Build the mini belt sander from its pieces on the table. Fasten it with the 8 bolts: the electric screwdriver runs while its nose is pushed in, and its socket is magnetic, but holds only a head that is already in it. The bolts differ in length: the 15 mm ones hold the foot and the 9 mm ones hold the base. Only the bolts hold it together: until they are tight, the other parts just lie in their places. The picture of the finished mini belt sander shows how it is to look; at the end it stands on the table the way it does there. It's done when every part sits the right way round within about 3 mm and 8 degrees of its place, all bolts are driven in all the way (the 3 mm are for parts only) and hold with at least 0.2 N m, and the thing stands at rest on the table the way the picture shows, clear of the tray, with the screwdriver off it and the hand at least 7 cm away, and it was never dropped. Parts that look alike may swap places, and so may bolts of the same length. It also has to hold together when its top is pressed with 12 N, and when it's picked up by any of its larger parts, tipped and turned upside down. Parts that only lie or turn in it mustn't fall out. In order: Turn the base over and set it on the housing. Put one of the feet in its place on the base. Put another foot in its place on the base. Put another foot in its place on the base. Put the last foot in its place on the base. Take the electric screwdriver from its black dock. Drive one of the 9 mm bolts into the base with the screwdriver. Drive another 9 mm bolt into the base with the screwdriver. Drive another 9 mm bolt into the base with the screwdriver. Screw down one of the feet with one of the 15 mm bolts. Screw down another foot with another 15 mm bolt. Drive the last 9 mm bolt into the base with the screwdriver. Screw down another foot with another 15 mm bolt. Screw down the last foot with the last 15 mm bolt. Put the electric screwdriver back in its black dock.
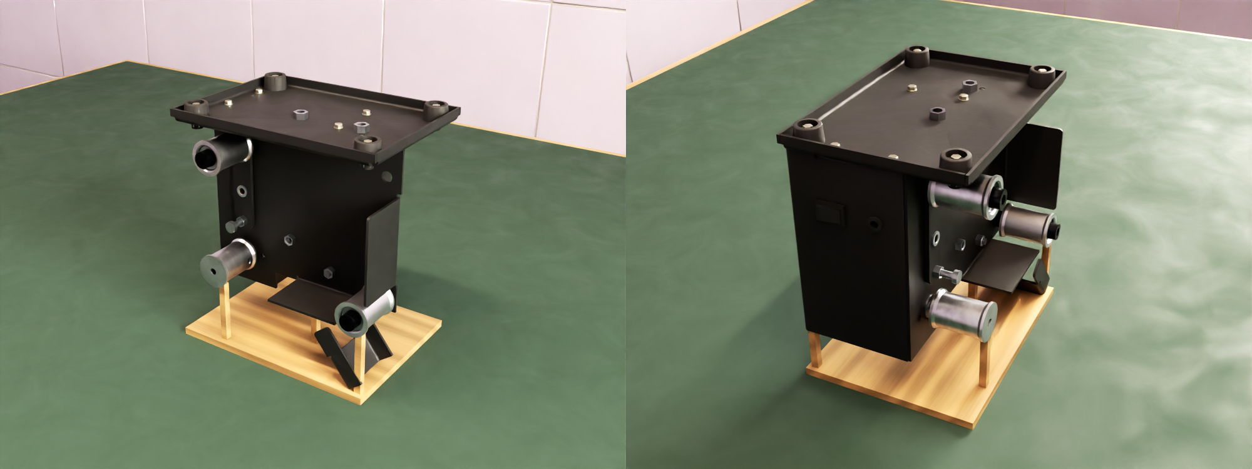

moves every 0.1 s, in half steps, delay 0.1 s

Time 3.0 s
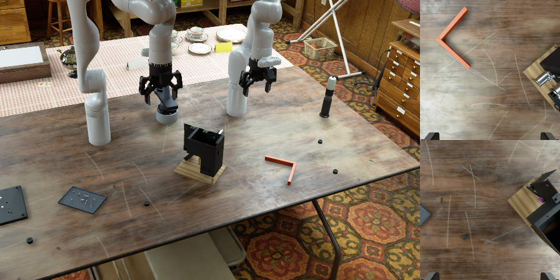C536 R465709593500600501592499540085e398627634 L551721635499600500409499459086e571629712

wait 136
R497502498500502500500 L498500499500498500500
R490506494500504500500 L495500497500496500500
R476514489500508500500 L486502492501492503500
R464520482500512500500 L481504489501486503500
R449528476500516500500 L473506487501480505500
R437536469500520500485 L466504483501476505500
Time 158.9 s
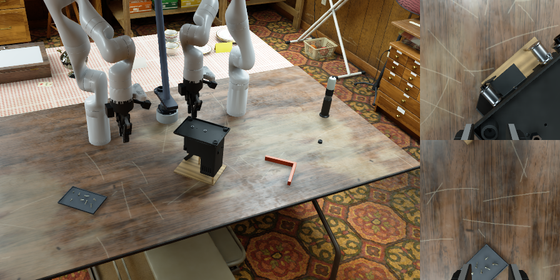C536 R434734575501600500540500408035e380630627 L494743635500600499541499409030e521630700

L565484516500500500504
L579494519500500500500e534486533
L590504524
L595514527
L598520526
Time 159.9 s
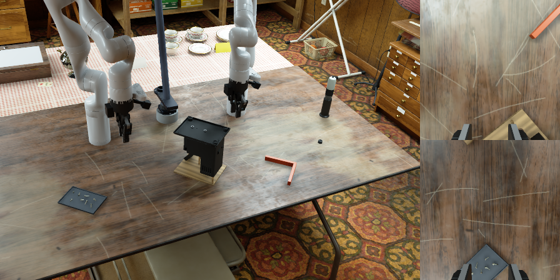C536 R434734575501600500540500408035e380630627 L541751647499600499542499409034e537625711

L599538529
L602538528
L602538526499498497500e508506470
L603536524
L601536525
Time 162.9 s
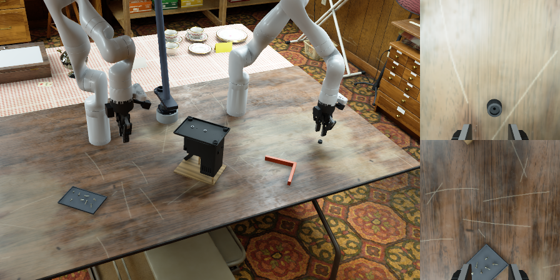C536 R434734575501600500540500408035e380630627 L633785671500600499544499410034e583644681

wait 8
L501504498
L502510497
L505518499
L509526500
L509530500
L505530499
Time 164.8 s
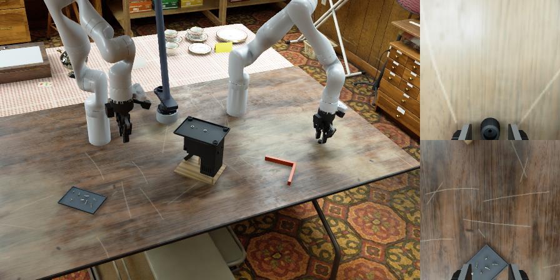C536 R434734575501600500540500408035e380630627 L635795671500600499544499410034e591650678

hold
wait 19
L500500500500500500466
hold
hold
hold
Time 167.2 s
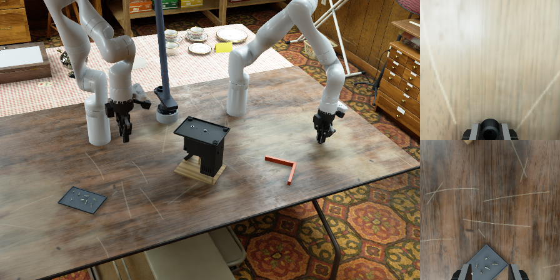C536 R434734575501600500540500408035e380630627 L635795671500600498544499410017e591650678

hold
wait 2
R497504501498504499500 L500496500
R493508501498510499500 L500492500
R487512499498516499500 L497484498
R482516499498522499500 L489478496
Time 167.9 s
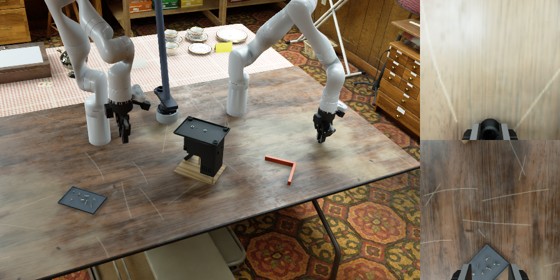C536 R433735575501600499534499406035e380629628 L634793671500600498544499410017e590649679

R479522500498532499500 L475470491
R474530501497538501500 L464464486
R469534501496544500500 L447458479
R467534502495548497496 L436454475
R463534500495550497500 L423454470e417466504
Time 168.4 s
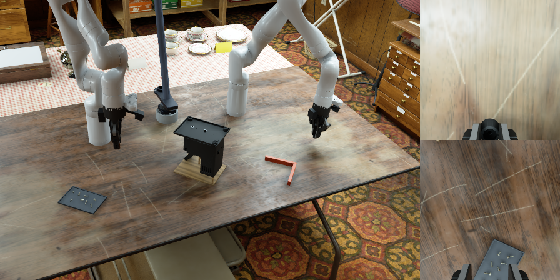C536 R426743575501600496499496400035e381628633 L623784666500600498544498410017e577641681

R462534499495550497500 L413454467
R462534499495550497500 L405456464
R462534499495550497500 L405458464503502499500
R463536500495550497500 L408460464
R465536501495550497500 L409462462
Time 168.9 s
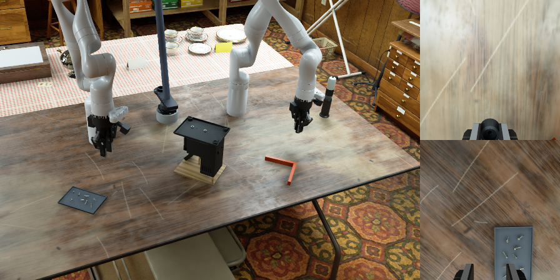C536 R416753575501600492455493411031e382627636 L600772657501600499543499410017e555633687

R465536501495548497500 L411462463
R463536500496548495500 L411460463
R463536500496550495500 L409456462e450484536
R463536500494550494500 L406456463
R465536501494548494500 L406458463
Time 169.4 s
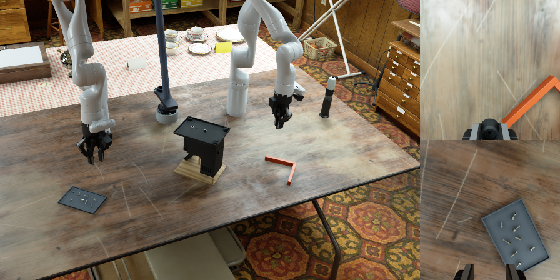C536 R406762575501599488420493440031e383627635 L576761648501600499543499410017e542629696

R463536500494548494500 L408458464499502502500
R463538500496550495500e494506483 L405458464
R463538500497548494500 L405456464
R467534497495546493500 L404456466
R471530498494540494500 L404454466
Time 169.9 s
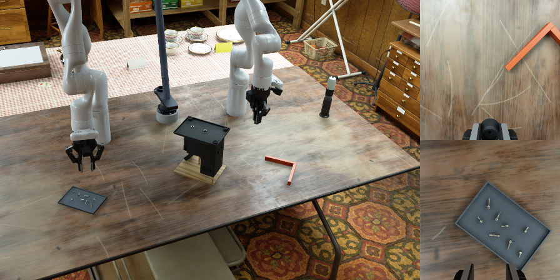C536 R397772574501599484402497480031e381629630 L552750638500600498542498409017e536627704

R478524499495532497500 L405456464e472502500
R481518501497526498500 L406458463502502501500
R488512500499518497500 L407464465
R493508501498510499500 L404470466
L402476465
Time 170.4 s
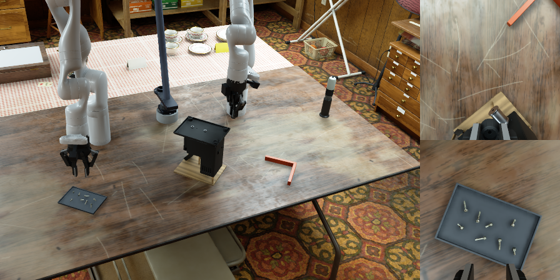C536 R393777574500598482400500501031e382630627 L527739629500600499542499409017e529628702

R500500500500502500500 L402482462
L403488461500502500500
R500500500500500500500 L403494461e449522464
L402502462
L403508463
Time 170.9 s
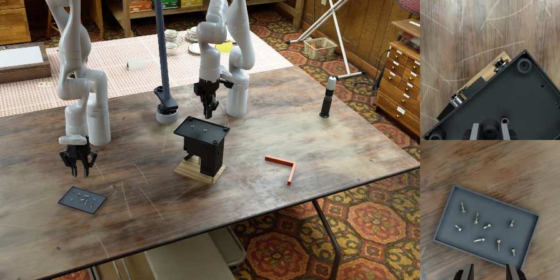C536 R393777574500598482400500502031e382630627 L502736620500600499541499409017e517633693

L410514465
L421514469
L437514473
L451514481
L467510488
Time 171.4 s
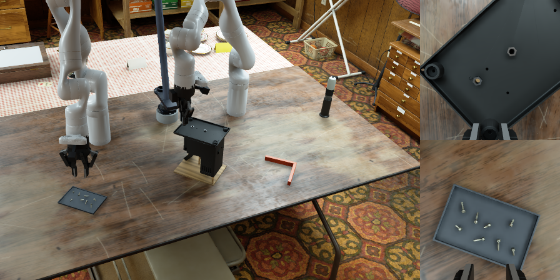C536 R393777574500598482400500502031e382630627 L483740612501600499541499409017e507640684

L479506493
L490502494
hold
hold
L502500501
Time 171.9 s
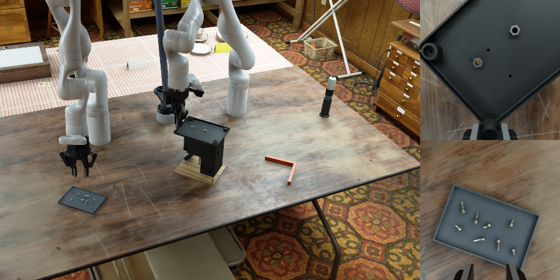C536 R393777574500598482400500502031e382630627 L480741611500600499541499409017e505642683

hold
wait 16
L500504500
L500510500
L500518500
L499522502e490504501
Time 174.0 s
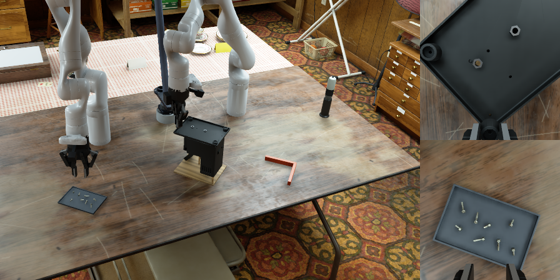C536 R393777574500598482400500502031e382630627 L480742611500600499541499409017e505642683

L500522500
L500518500
L501514498
L500512500
L502510501
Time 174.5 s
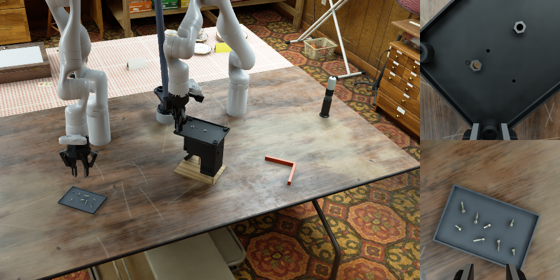C536 R393777574500598482400500502031e382630627 L480747611500600499541499409017e504643682

hold
hold
hold
hold
L501502498500500500514
L501502498500500500513
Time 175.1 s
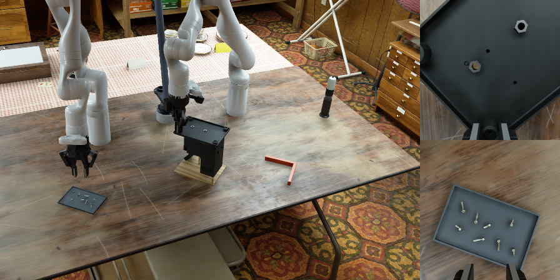C536 R393777574500598482400500502031e382630627 L480748611500600499541499409018e504643682

hold
hold
hold
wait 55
L499498502
L499494502
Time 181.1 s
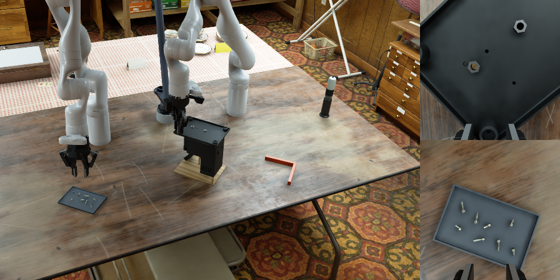C536 R393777574500598482400500502031e382630627 L480748611500600499541499409030e504643682

L502488501
L510482499
L523478499
L538476498501500498500
L556474499
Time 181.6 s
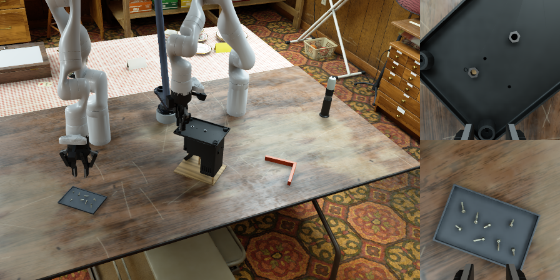C536 R393777574500598482400500502031e382630627 L484743611500600499541499409030e507641683

L572474499501500498500
L588474499501500498532
L599480504502500497500
L608482509503500495500e536484514
L610484509
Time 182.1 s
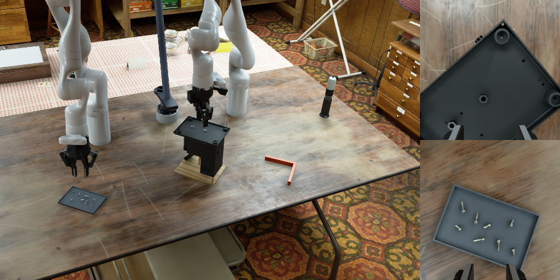C536 R393777574500598482400500502031e382630627 L507737612503600500541499409063e517636686

L609486514502498497500
L612484518503498495500
L610484521503500495500
L610484526503500495500
L609486530e531486522
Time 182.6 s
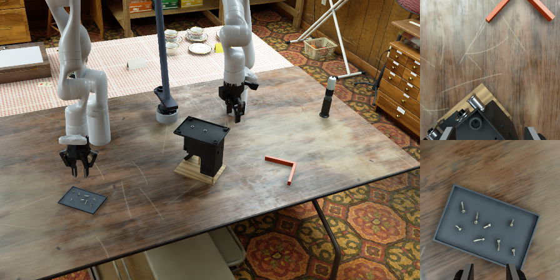C536 R393777574500598482400500502031e382630627 L536733617506600502541499409062e527632690

L607488534502498497500
L606490535503498495500
L603490538503500495500
L603492542503500495500
L601492546501500494500
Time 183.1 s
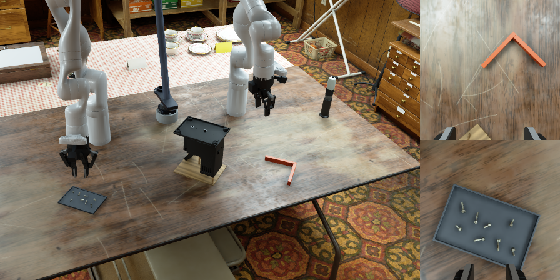C536 R393777574500598482400500502031e382630627 L564731626510599504542500409062e535629696

L598494551501500494500
L597494555501498494500
L596496562503498495500e517494523
L592500564
L589500567502500497500
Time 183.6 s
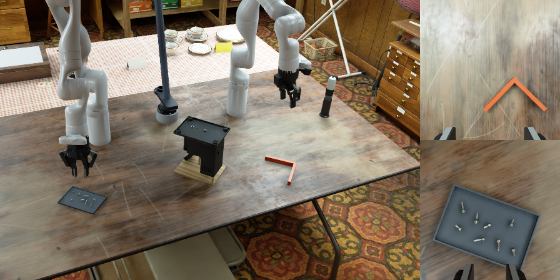C536 R393777574500598482400500502031e382630627 L589730641514599506542499409062e541627702

L584502571503500495500
L580504573501498494500
L579506575501498494500
L576506580503500495500
L574508584503500495500
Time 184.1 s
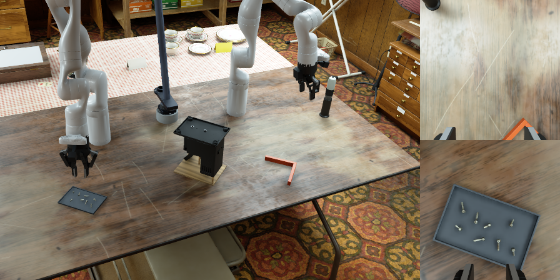C536 R393777574500598482400500502031e382630627 L610731661517598508542499409062e545625709

L572510587
L571510589503498495500
L566510590
L560510592503500495500
L558510595501500494500
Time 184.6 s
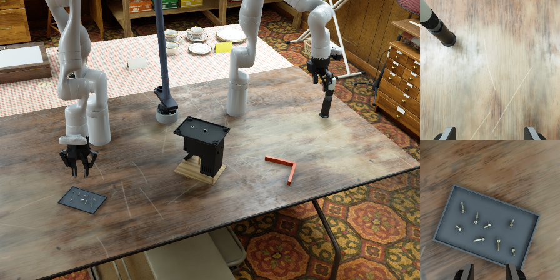C536 R393777574500598482400500502031e382630627 L627734684520597510543500410062e548625714

L557510594501500494500e506500506
L555510598
L552510599502500497500
L546512597503498495500
L539512589
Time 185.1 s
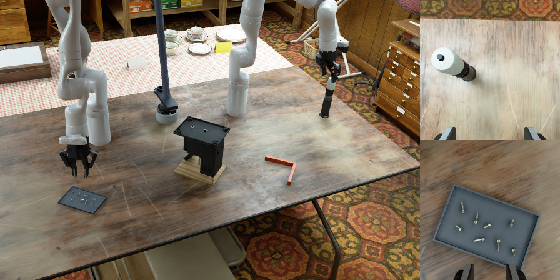C536 R393777574500598482400500502031e382630627 L641737709524596511543500410062e552625714

L534512577502500497500
L528510564502500497500
L519508548
L511504529
L507502516
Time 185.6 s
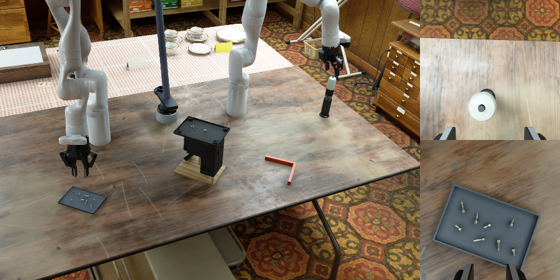C536 R393777574500598482400500502031e382630627 L647739725525596512543500410062e557626713

hold
hold
hold
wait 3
L499500502
hold
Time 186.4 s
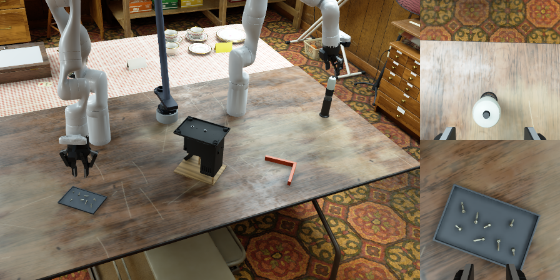C536 R393777574500598482400500502031e382630627 L648739725526596512543500410062e557626713

hold
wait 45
R500500500500498500500
R499500497502494501500 L502504501
R499502497501488503500 L505510503
R498504496502478504500 L510518506
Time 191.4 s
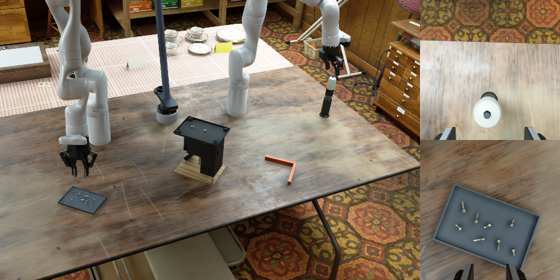C536 R393777574500598482400499499031e382630627 L648740726526596512543500410062e558626712

R496506495501470505500 L513524510
R493506492501460505500 L515532511
R495508493503454506478 L512538511
R492508491503452506500 L508542507
R493508492503452506500 L504544505499500497500
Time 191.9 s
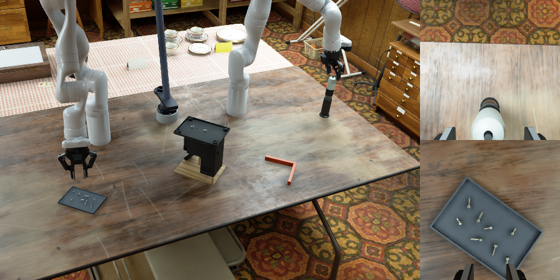C536 R392778572500599484406495466025e377632623 L651748728525596512543500410062e566628708

R493508492503452506500 L502542501e525506500
R495508493503452506500 L501536503
R492510493503452506500 L499526502e517502510
R493510492503452506500 L499518502
R493510492503452506500 L500510500
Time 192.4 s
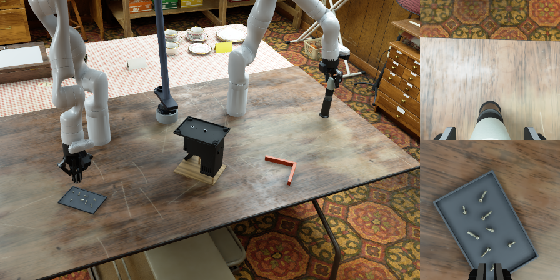C536 R390781570500599487430491429007e370635618 L652757729526596512543500410062e571630708

R495510493503452506500 L501508498
R494510490502452504500 L500504500
R493510492502452504500
R492510493502452504500
R495508493504452505500 L500498500500500500460
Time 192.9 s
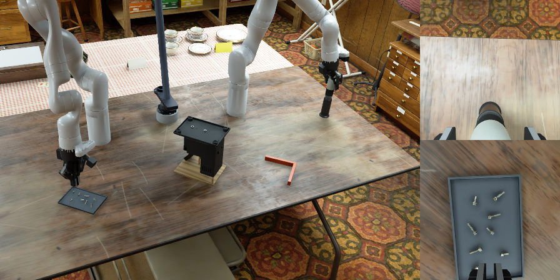C536 R388783568501599490467491406007e363639614 L652758728526596512543499410062e572630708

R493508492504452505500 L500500500500500500460
R494510490502452504500e464524482 L500500500500500500460
R493510492502452504500 L500500500500500500460
R493510492502452504500 L500500500500500500464
R493508492503452502500
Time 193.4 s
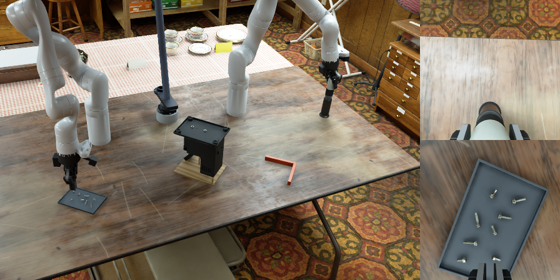C536 R386785566501600493511493401007e355644610 L652758728527596512543499410036e572630708

R493510492503452502500
R493508492503452502500
R494510494503452502500
R492510491503452502500
R494510490503452502500
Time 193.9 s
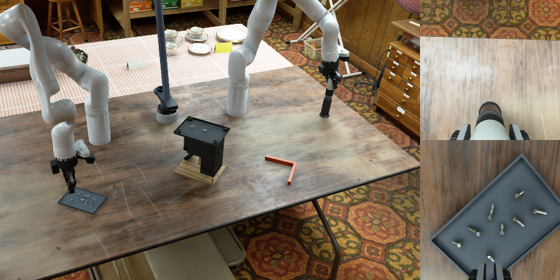C536 R385788563501600496553496415007e347651606 L652758728526596512543499410036e572630708

R493510492503452502500
R493508492503452502500
R495508493502458501500
R497508494502466501500
R496506495502476501500
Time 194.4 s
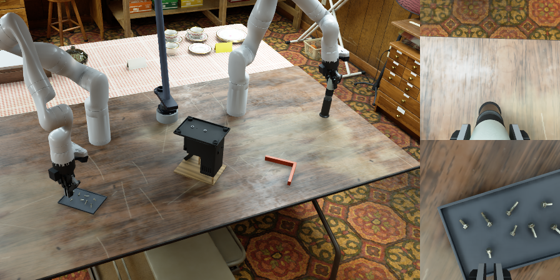C536 R383790561501600499582499443007e341657603 L652758728526596512543499410036e572630708

R498504496502484501500
hold
R500500500500498500500
hold
hold
hold
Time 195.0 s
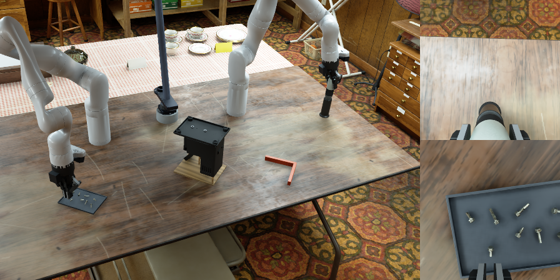C536 R383791561501600500588499452007e340658602 L652758728526596512543499410036e572630708

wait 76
R500504500 L499494502
R500508500 L499486502
R500516500 L500470500
R499520497500502500500 L501454498
R499522497 L501440498
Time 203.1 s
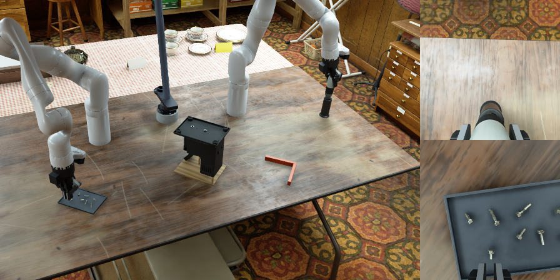C536 R383794560501600501587500451007e340660600 L651753728526596512543499410036e568629710

R501518498 L500434500
R502516501 L502430501
R500512500e495512493 L501428498
R498510499 L498432492500502500500
R501506498 L497438480500504500500
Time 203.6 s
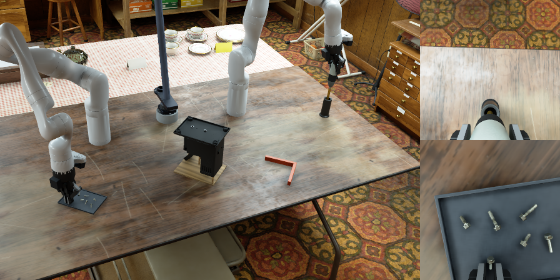C536 R383797560501600500587499451007e339663598 L651736728526596512543499410036e558626716

L497446461500508500500
L492454440500512500500
L485466420502516501500
R500506500500500500495 L480476406500520500500
L476482397500524500500
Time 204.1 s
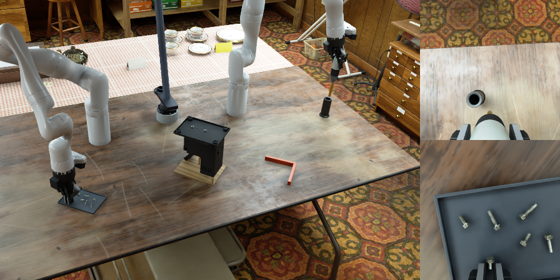C536 R383797560501600500587500451007e340663598 L648725711527596509532499405036e552625719

L473484395500524500500
L466482393500526500500
L464480394500526500500
L460478397500526500500
L457480397499526502500
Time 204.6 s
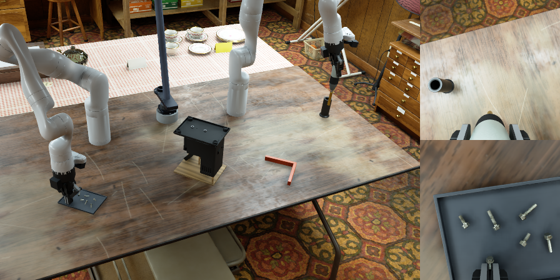C536 R383797560501600501587500451002e340663598 L639721684529596503510500400036e549624720

L453478400499528502500
L451476401500528500500
L446476405500530500500
L444478408500530500500
L442480412497530501500
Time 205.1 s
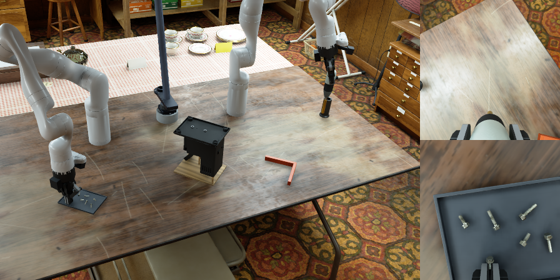C536 R383797560501600501587500451002e340663598 L626715659528596495484500401036e548624718

L439480410497530501500
L433478411500530500500
L425476414500530500500
L419476420500530500500
L417476427500532500500
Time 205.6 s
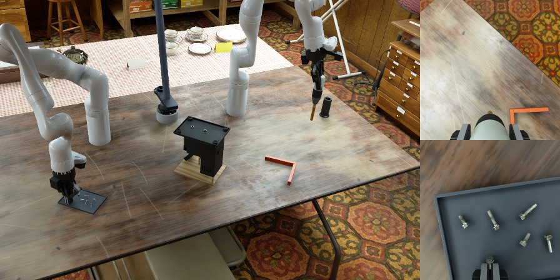C536 R383797560501600501587500451002e340663598 L607710636526596488458500409036e547625715

L414478433500532500500
L412478441500532500500
L409478446499532502500
L404476450499530502500
L401476451500530500500
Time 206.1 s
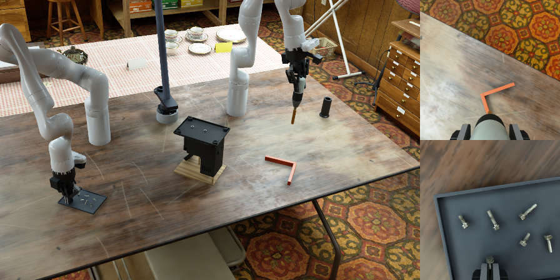C536 R383797560501600501587500451002e340663598 L584705621521596481434499425036e546625713

L397476455500530500500
L398476460500530500500e485502489
L396476464497530501500
L393478469500530500500
L390480474500528500500
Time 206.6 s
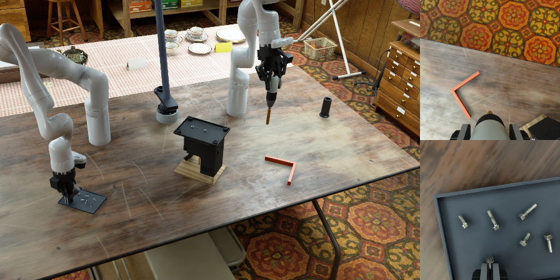C536 R383797560501600501587500451002e340663598 L556699611515596476416499445036e543625710

L390478479500528500500
L393480485499528502500
L393480490500526500500
L391480493500526500500
L388482498500526500500
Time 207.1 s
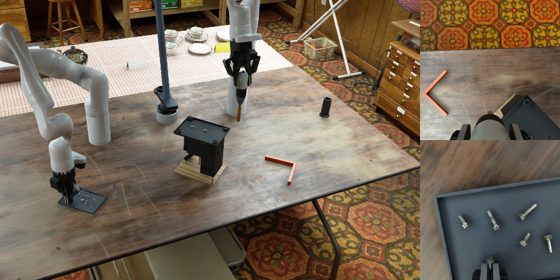C536 R383797560501600501587500451002e340663598 L527694607509596473405500467036e540626706

L388484503499526502500
L387484505499524502500
L394484504500522500500
L410486504500520500500
L428484505500516500500e474506485
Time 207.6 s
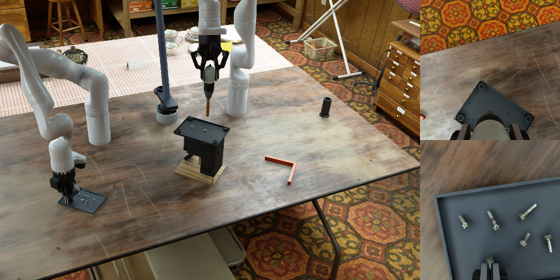C536 R383797560501600501587500451002e340663598 L500690608503596471401500488036e534628700

L450488504499510502500
L468492505500506500500
L486496501
hold
hold
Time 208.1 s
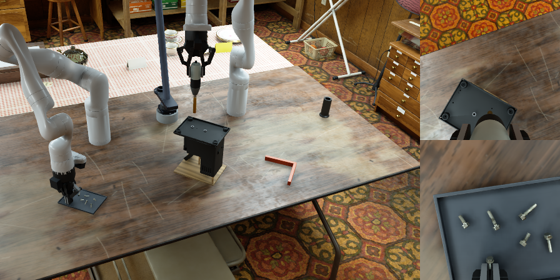C536 R383797560501600500587500451002e340663598 L492689609502596471400500493036e531629699

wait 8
R500504500
R500502500
R500498500
R503490502501502498500
R509480505502502497500
R518472508504506493500
